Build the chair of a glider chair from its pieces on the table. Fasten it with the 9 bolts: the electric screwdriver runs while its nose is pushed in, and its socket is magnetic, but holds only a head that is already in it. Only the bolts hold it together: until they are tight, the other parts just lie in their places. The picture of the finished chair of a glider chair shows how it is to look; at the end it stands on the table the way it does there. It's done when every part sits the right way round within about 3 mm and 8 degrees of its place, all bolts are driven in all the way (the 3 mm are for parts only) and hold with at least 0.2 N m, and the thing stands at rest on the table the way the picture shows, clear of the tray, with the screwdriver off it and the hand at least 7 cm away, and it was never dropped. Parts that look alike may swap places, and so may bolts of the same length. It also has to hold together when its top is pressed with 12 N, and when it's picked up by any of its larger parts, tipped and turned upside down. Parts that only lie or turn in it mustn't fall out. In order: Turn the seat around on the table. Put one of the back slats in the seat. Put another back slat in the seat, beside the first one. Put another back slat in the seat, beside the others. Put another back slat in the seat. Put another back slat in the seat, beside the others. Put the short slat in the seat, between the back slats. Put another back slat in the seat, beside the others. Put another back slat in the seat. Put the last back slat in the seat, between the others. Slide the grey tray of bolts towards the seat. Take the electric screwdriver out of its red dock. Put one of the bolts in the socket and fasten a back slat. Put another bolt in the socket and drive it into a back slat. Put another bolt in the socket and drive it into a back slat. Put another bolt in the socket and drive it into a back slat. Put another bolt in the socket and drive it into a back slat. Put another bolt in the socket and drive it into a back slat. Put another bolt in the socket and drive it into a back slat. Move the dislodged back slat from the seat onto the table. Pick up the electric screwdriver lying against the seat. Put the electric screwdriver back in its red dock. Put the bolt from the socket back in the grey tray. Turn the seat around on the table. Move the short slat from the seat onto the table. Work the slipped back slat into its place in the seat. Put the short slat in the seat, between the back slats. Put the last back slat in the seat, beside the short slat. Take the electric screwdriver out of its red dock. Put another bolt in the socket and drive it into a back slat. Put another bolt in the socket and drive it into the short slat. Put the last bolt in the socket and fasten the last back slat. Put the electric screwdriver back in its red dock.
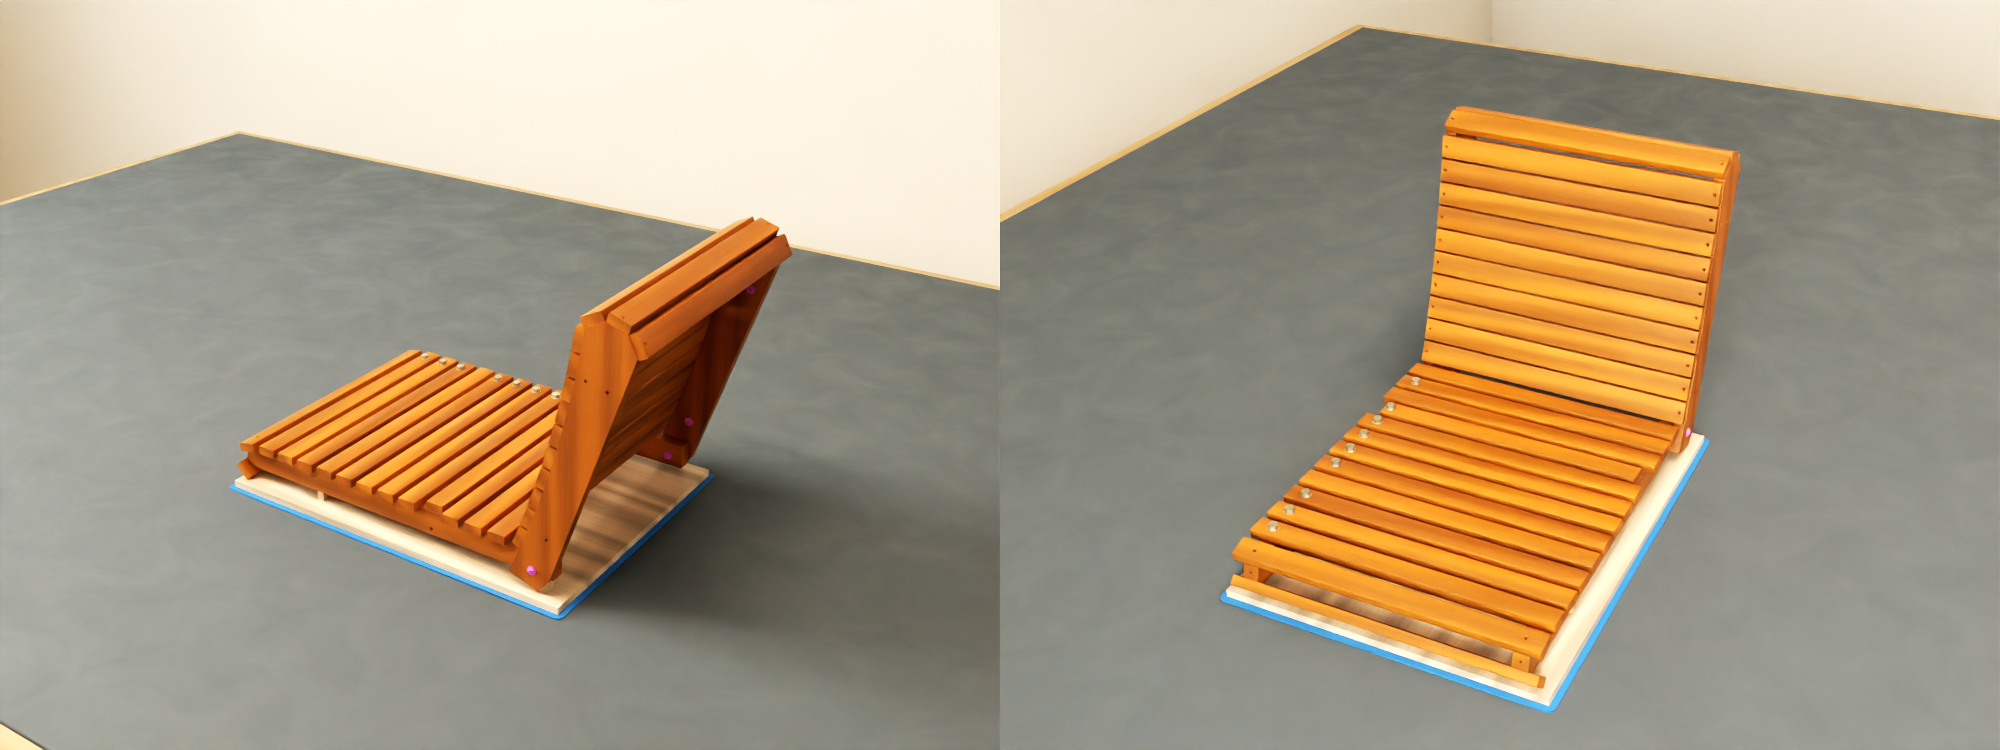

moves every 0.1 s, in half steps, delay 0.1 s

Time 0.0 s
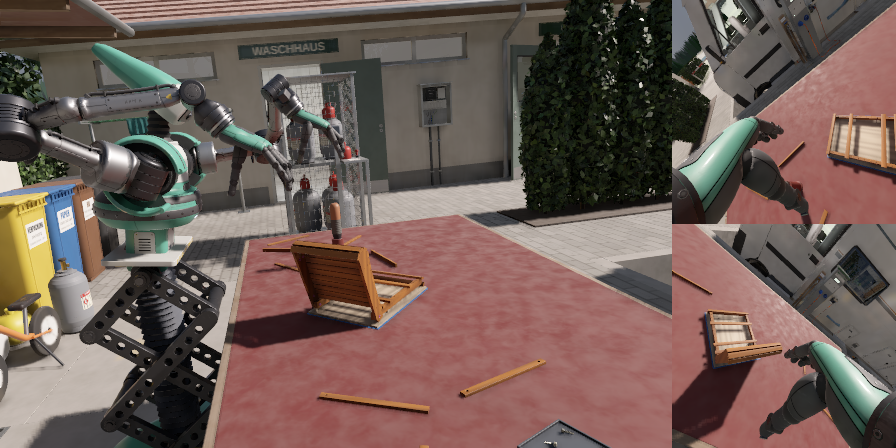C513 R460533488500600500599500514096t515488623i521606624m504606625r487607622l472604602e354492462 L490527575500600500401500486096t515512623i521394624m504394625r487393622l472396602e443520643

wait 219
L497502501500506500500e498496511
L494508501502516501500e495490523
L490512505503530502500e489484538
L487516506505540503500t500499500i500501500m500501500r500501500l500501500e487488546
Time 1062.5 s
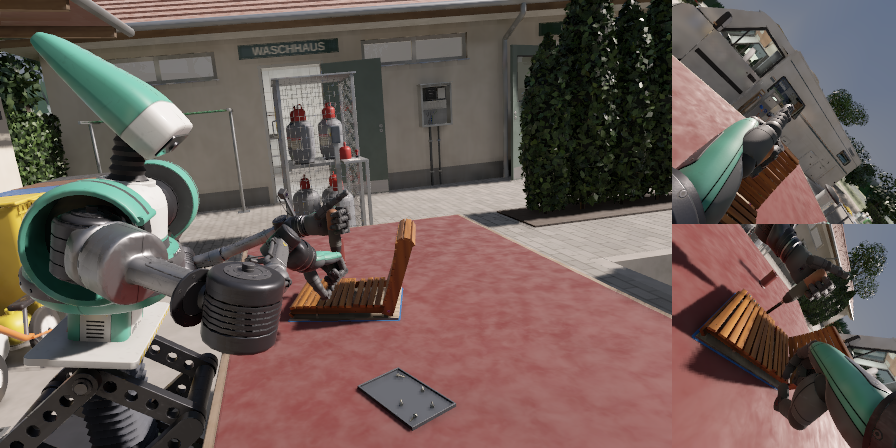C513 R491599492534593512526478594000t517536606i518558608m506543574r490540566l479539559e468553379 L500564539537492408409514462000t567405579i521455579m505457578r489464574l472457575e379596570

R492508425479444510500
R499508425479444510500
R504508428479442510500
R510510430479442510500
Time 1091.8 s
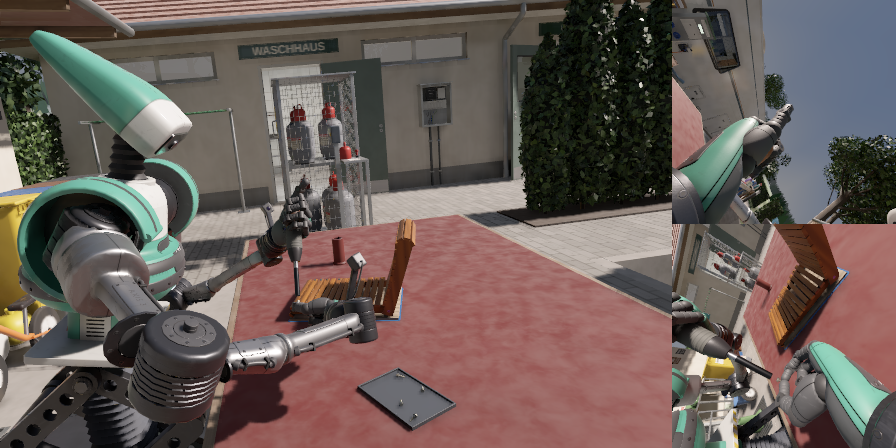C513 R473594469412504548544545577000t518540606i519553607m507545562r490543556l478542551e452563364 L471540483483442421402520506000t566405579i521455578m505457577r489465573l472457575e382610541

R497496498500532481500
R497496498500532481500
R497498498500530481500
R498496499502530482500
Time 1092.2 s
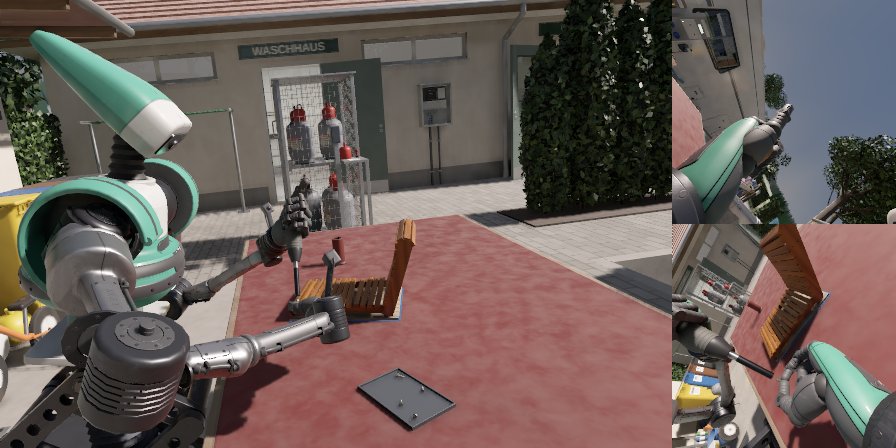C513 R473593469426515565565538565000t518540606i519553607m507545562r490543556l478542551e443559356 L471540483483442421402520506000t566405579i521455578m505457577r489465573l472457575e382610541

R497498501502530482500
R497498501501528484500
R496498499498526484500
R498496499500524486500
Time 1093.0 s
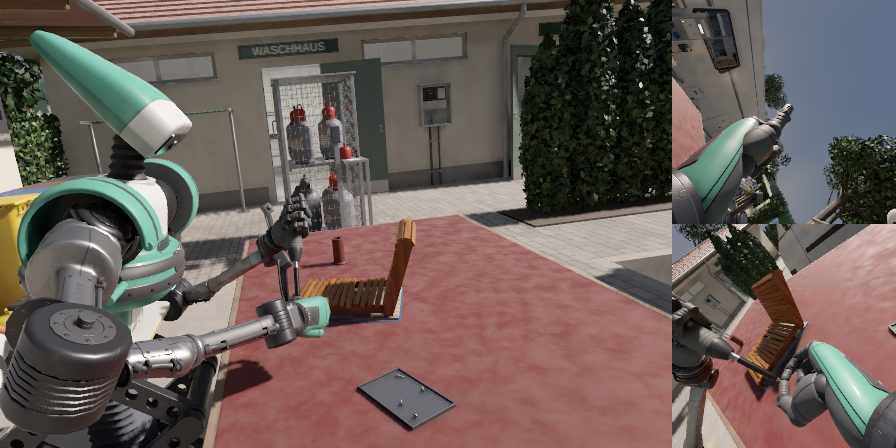C513 R474593470458527586590521537000t518540606i519553607m507545562r490543556l478542551e432553348 L471540483483442421402520506000t566405579i521455578m505457577r489465573l472457575e382610541

hold
hold
hold
Rt503516490
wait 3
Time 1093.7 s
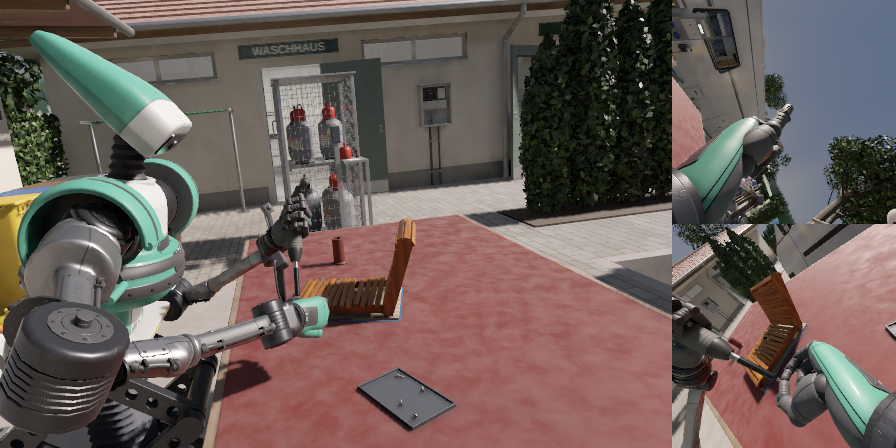C513 R474593470459527587591520536000t518540606i519553607m507545562r490543556l478542551e432552348 L471540483483442421402520506000t566405579i521455578m505457577r489465573l472457575e382610541

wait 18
R499498502501496496500
R498498503507490486500
R499498504514484475500
R499496504520482470500
R501492503518486473500
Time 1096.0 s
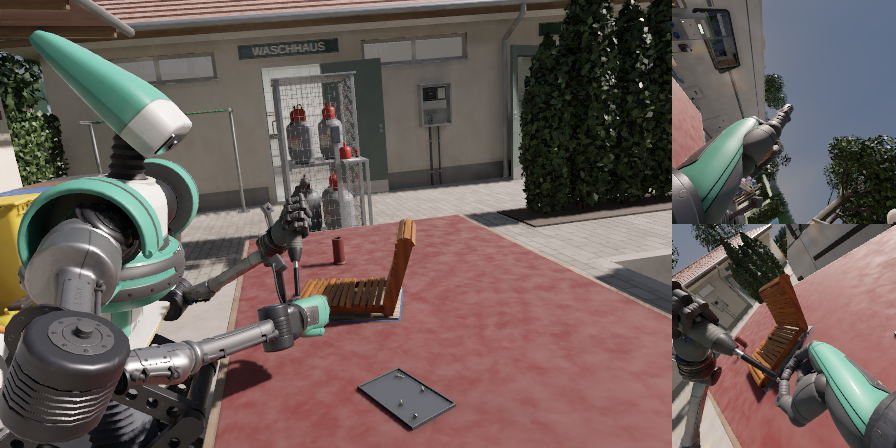C513 R474593471455527585589508544000t518540606i519553607m507545562r490543556l478542551e431559349 L471540483483442421402520506000t566405579i521455578m505457577r489465573l472457575e382610541

R499494502511492483500
R498496503e495516504
R498496503
hold
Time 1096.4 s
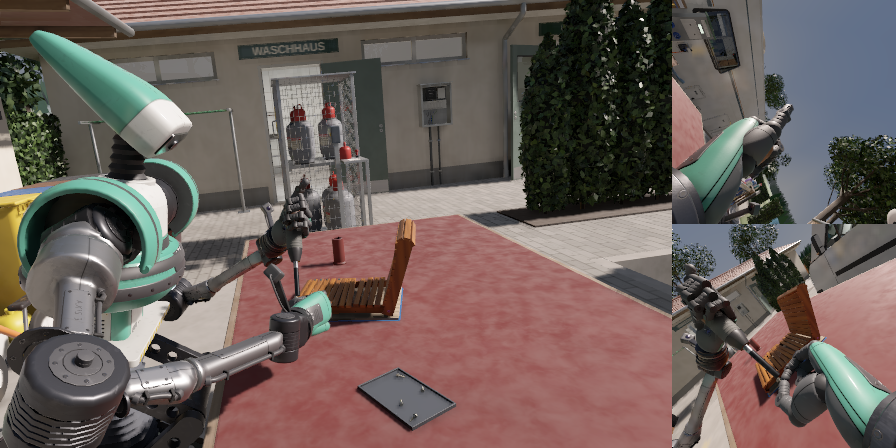C513 R474592471454526585587496549000t518540606i519552607m507545562r490543556l478542551e430562350 L471540483483442421402520506000t566405579i521455578m505457577r489465573l472457575e382610541

R501496503e499506502
R502498504
R505498503e498512503
hold
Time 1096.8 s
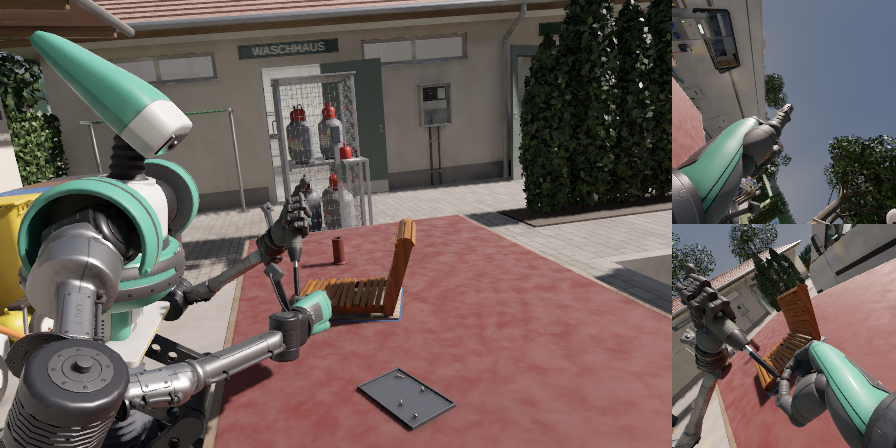C513 R474592471454526585587496549000t518540606i519552607m507545562r490543556l478542551e429564350 L471540483483442420402520506000t566405579i521455578m505457577r489465573l472458575e382610541

R503498502
R502500501497502505500
R500500500490508515500
R496498499485516526500 L498498499497500501500
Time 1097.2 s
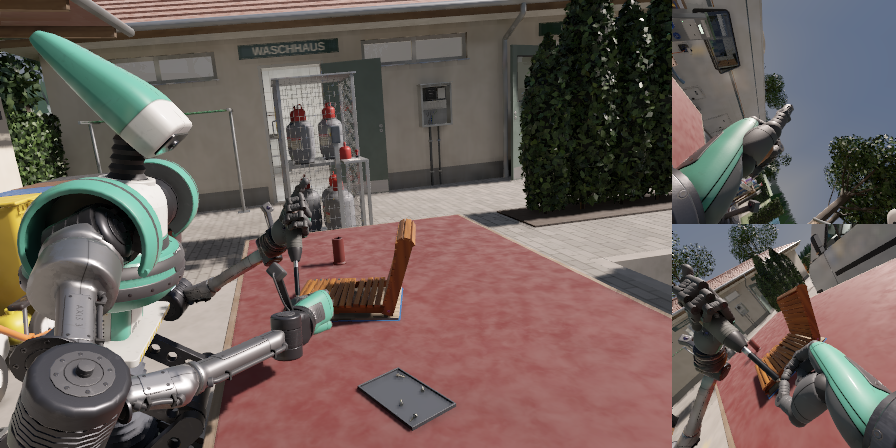C513 R475592472454526585587497549000t518540606i519552607m507545562r490543556l478542551e429565351 L471540483483442420402520506000t566405579i521455578m505457577r489465573l472458575e382610541

R494498498483518530500
R492496497485516526500 L498498499
R495496497490510515500
hold
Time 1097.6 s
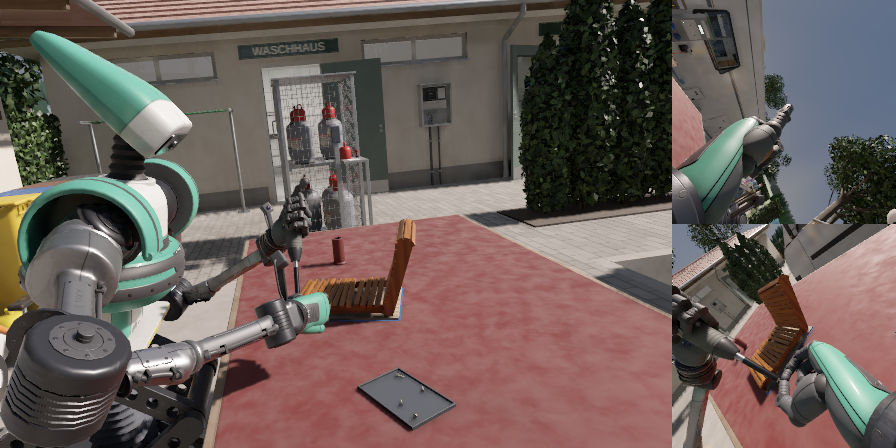C513 R474592472458527587591518538000t518540606i519552607m507545562r490543556l478542551e432555349 L471540483483442420402520506000t566405579i521455578m505457577r489465573l472458575e382610541

hold
R500498500500500500500
Rt502516491
hold
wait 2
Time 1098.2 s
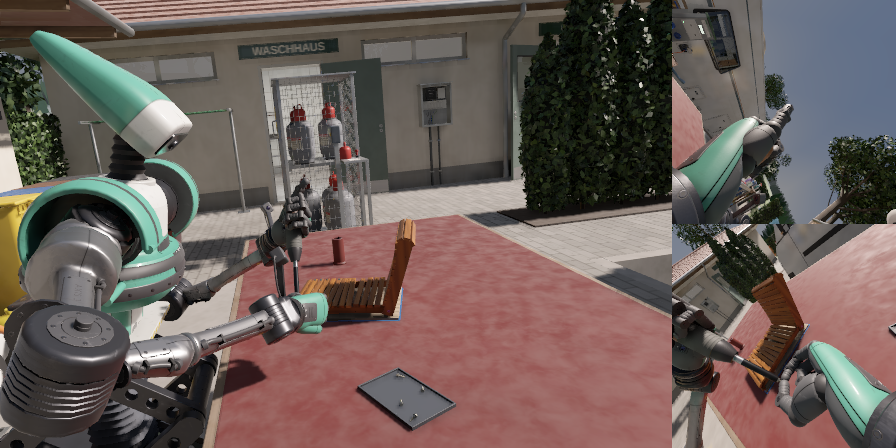C513 R474592471459527587591521536000t518541606i519553608m507545562r490543556l478542551e432553348 L471540483483442421402520506000t566405579i521455578m505457577r489465573l472458575e382610541

hold
hold
Ri504483485
hold
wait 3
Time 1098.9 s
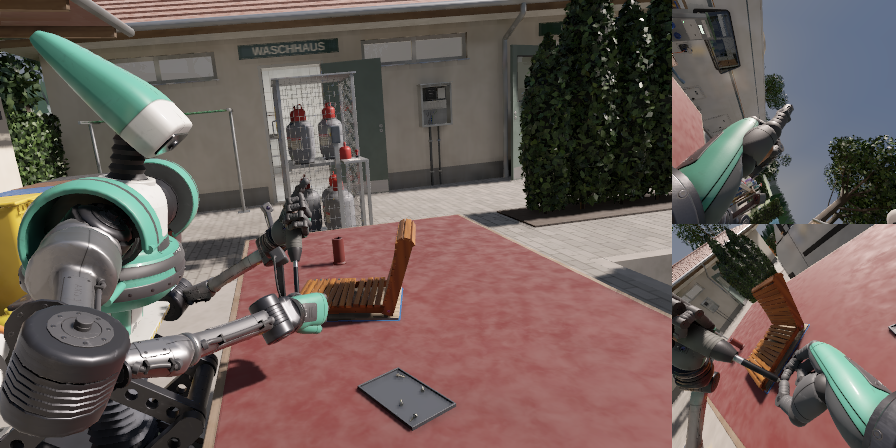C513 R474592471459527587591521536000t518541606i519553608m507545562r490543556l478542551e432553348 L471540483483442421402520506000t566405579i521455578m505457577r489465573l472458575e382610541

hold
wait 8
R499500502500490507500
R499500502500476514500
R501500503500466519500
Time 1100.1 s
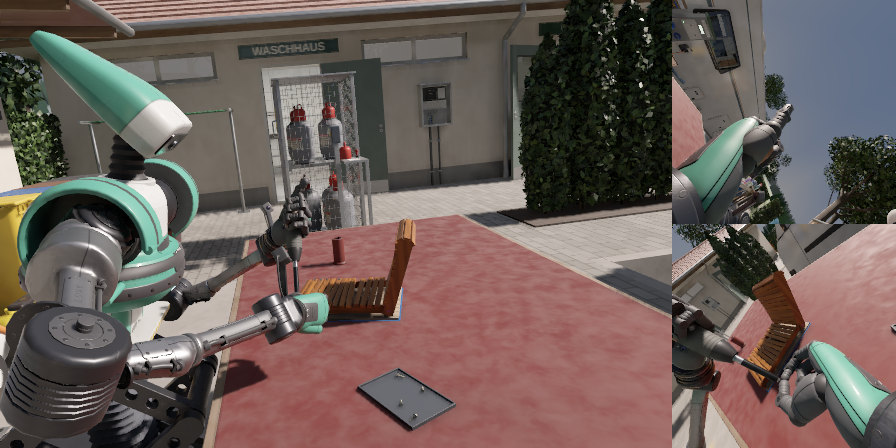C513 R474592471455526585589523540000t518541606i519553608m507545562r490543556l478542551e432554349 L471540483483442421402520506000t566405579i521455578m505457577r489465573l472458575e382610541

R502498501500466519500
hold
R497498501500498500500
R497498501500498500500
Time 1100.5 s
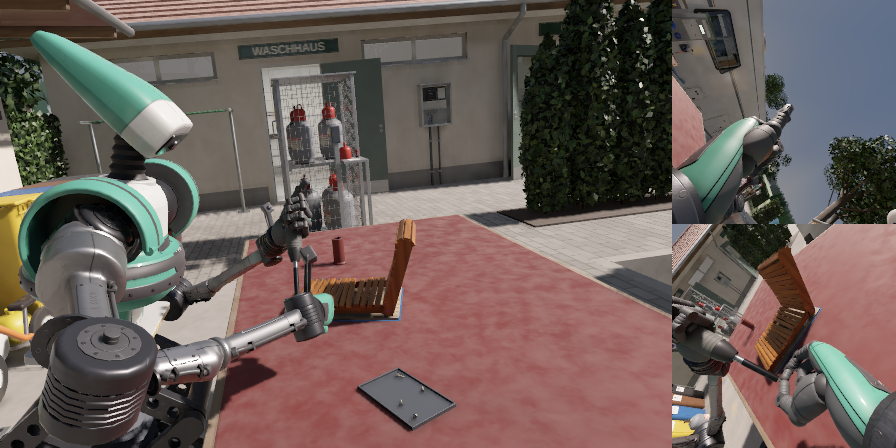C513 R473591471438520576578532554000t517541606i519553608m507545562r490543556l478542551e437559352 L471540483483442421402520506000t566405579i521455578m505457577r489465573l472458575e382610541

R499498502501482510500
R503500502501470517500
R503500502500470519500
hold
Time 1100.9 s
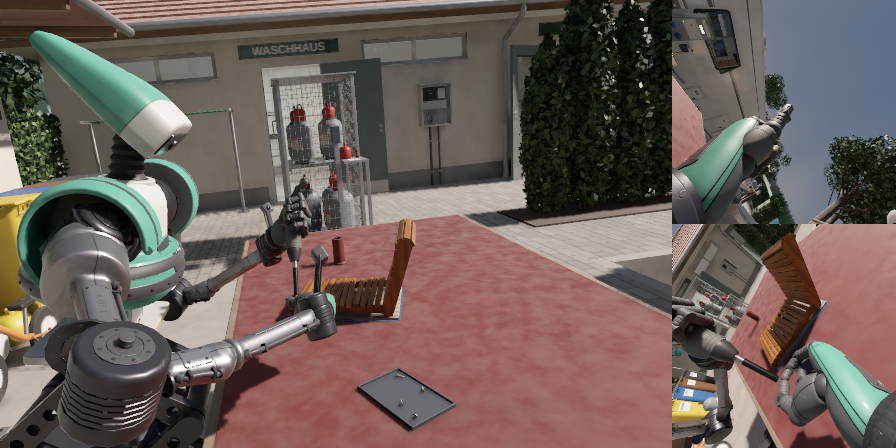C513 R473591471428515568568536563000t517541606i519553608m507545562r490543556l478542551e440561355 L471540483483442421402520506000t566405579i521455578m505458577r489465573l472458575e382610541

R497498501498502499500
hold
R497498501501506496500
hold
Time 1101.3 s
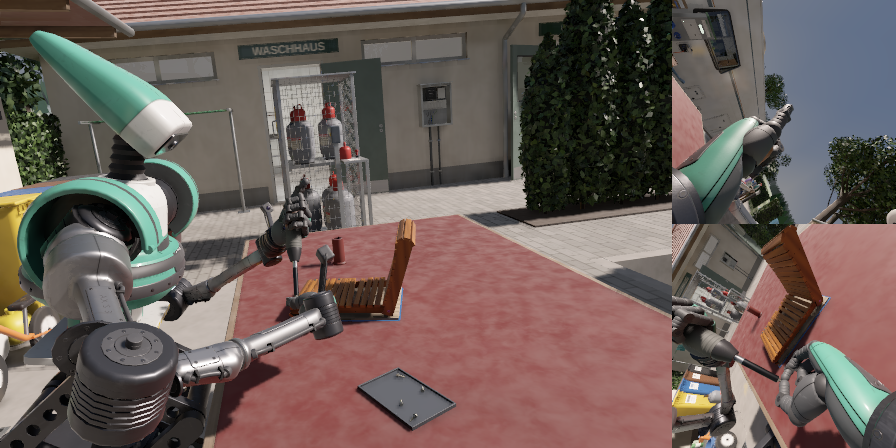C513 R473591471427515567567538564000t517541606i519553608m507545562r490543556l478542551e441562356 L471540483483441421402520506000t566405579i521455578m505458577r489465573l472458575e382610541

hold
hold
hold
Rt503516490
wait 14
R500498500499496502500
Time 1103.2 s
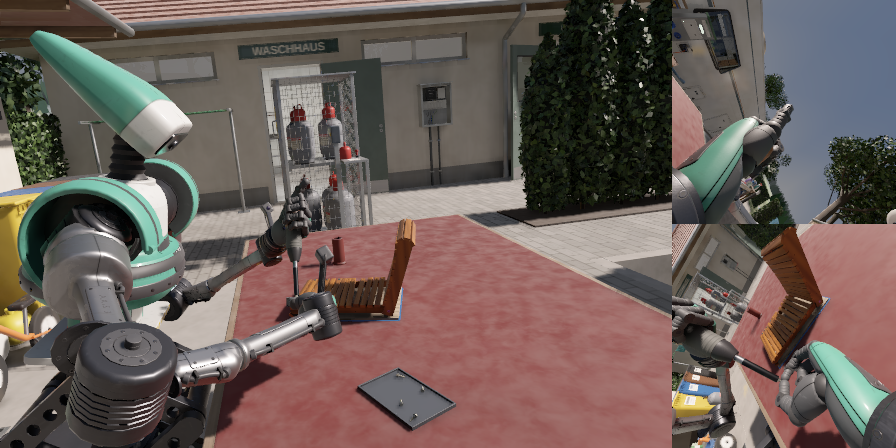C513 R473591471428515568568537564000t517541606i519553607m507545562r490543556l478542551e441562355 L471540483483441421402520506000t566405579i521455578m505458577r489465573l472458575e382610541

R500500500499486509500
R501500503499474516500
R502500504501466520500 Li500501497
R501500503501468517500
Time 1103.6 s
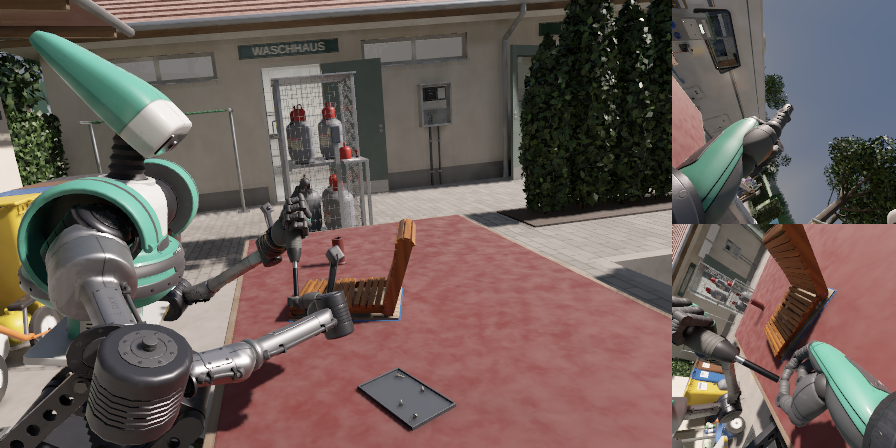C513 R473591471420510559557542571000t518541606i519553607m507545562r490543556l478542551e444564358 L471540483483441421402520506000t566405579i521455578m505458577r489465573l472458575e381610541

R500500500500486507500
R498498499498500499500 Lm500500496
R498500499499494504500
R499500502501478513500e530508531
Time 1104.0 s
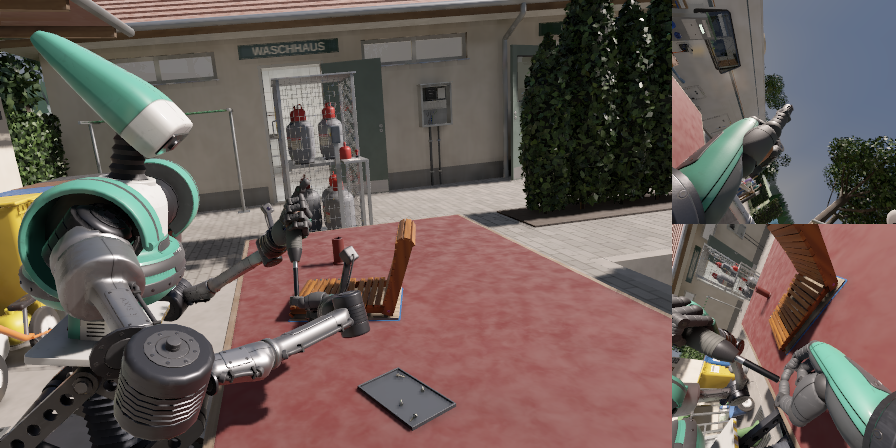C513 R473591471414506551548544576000t518541606i519553607m507545562r490543556l478542551e448567363 L471540483483441421402520506000t566405579i521456578m505458577r489465573l472458575e381610541

R501502506500470519500
R502500504499474516500
R499500502498490506500
R498498499501504496500
